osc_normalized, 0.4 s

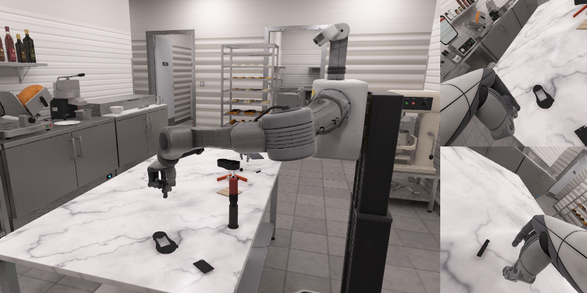R 567 -771 814, 2 -1 -100, 76 -65 2, 29, tips 13 19 134, 16 82 136, 7 47 80, -11 43 71. L 563 420 1029, 0 0 -100, -82 57 0, 0, tips 22 -47 87, 19 -51 134, 7 -47 80, -11 -43 71. Base. Camera 117 1246 1424, 29 -93 -24, -95 -30 0

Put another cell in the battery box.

[0.148, 0.145, -0.092, 0.000, 0.000, 0.000, 0.44, 0.000, 0.000, 0.000, 0.000, 0.000, 0.000, 0.000, 0.000, 0.000, 0.000, 0.000, 0.000, 0.000, 0.000, 0.000, 0.000, 0.000, 0.000, 1.00, 0.000, 0.000, 0.000, 0.000, 0.000, 0.000, 0.000, 0.000, 0.000, 0.000, 0.000, 0.000, 0.000, 0.000, 0.000]
